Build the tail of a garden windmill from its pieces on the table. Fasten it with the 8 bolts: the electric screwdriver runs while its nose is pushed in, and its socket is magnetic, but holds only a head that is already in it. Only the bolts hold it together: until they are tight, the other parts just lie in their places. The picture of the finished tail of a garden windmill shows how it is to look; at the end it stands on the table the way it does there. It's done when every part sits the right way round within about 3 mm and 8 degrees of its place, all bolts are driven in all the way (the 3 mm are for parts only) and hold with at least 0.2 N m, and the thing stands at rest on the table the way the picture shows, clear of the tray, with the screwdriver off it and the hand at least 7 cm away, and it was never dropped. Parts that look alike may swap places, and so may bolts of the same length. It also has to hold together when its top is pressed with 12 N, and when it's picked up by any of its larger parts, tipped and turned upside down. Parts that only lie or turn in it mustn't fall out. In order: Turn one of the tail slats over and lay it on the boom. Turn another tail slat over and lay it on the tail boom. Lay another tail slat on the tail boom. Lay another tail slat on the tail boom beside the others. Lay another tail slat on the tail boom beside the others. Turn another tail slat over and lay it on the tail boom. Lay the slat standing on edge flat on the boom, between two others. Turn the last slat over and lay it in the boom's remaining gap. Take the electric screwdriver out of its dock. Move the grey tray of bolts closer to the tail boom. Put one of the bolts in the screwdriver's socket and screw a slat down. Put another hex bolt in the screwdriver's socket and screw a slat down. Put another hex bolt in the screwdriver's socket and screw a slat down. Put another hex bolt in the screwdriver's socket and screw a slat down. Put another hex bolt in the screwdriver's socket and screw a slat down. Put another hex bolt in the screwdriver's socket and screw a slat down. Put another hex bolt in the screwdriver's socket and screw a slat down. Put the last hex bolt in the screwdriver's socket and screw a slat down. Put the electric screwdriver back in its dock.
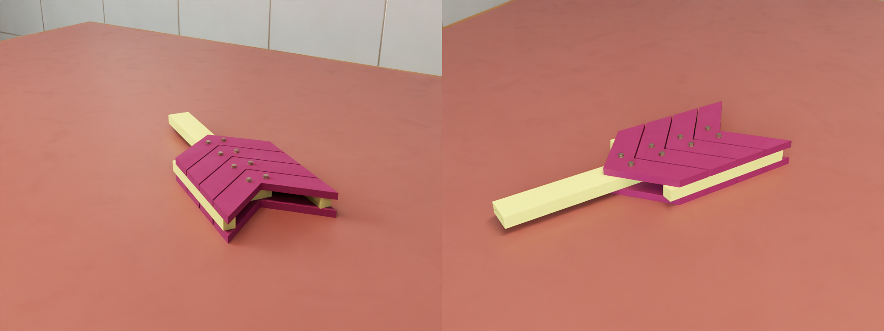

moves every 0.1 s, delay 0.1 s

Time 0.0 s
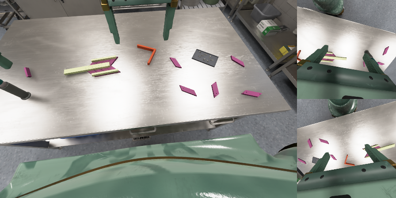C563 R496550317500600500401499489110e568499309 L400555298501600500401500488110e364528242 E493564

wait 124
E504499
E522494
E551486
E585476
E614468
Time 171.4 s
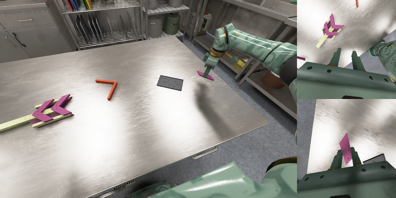C552 R583612380500600500443499418027e603549311 L400536295510599509578498437034e372512228 E482552

L515491488503546505500
L514496488503546505500
L514501487503547505500
L513506487502546505500
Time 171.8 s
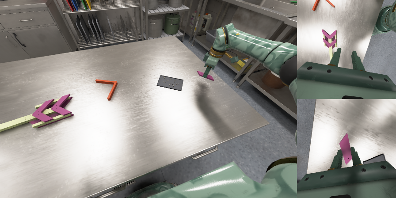C552 R583612380500600500443499418027e603549311 L406534290508599507518505402034e373508227 E482552

L512511486501545504500
L512515485501545504500
L512519484501546504500
L511522483500548504500
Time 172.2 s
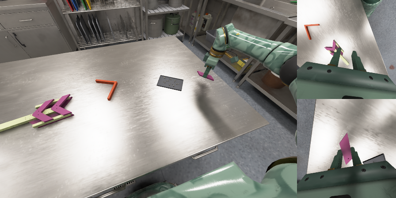C552 R583612380500600500443499418027e603549311 L412539284506600505450507414034e373509224 E482552

L510523483499548504500
L509523484499544504500
L507520485499536503500
L506515488499528502500
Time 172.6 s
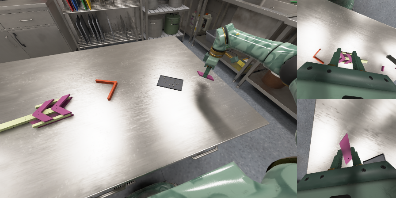C552 R583612380500600500443499418027e603549311 L416550277501600501406502466034e371512222 E482552

L504510492499518501500
L502505495499510500500
hold
hold
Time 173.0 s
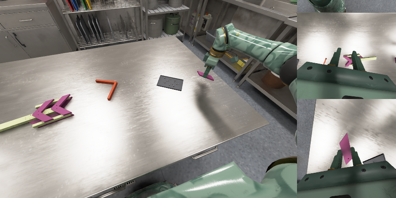C552 R583612380500600500443499418027e603549311 L417554274500600500400500490034e370514221 E482552

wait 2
L500500500 B500501500
B500505500
B500511500
B500518500
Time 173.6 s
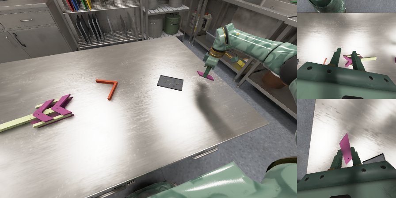C552 R583612380500600500443499418027e603549311 L417554274500600500401500490034e370514221 E482552

B500525500
B500532500
B500538500
B500543500
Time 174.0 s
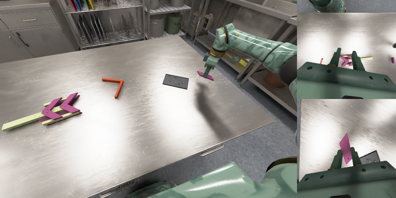C552 R583612380500600500443499418027e603549311 L417554274500600500401500490034e370514221 E482552

B500548500
B500553501
B500557501
B500561500
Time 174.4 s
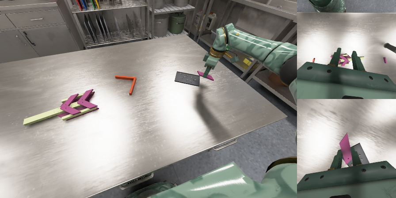C552 R583612380500600500443499418027e603549311 L417554274500600500401500490034e370514221 E482552

B500564500
B500565500
B500565500
B500566500
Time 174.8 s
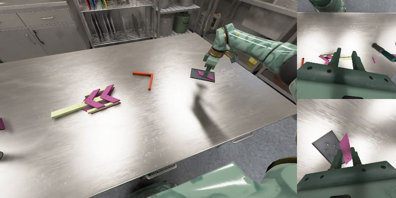C552 R583611380500600500443500418027e604549311 L417554274501600500401500490034e371514221 E482552

B500566501
B500565501
B500563500
B500559500
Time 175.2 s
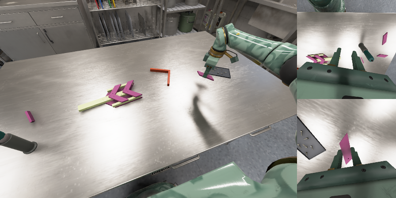C552 R583612380500600500443500418027e603549311 L417554274500600500401500490034e370514221 E482552

B500556500
R501500500 B500553500
B500548501
B500543501
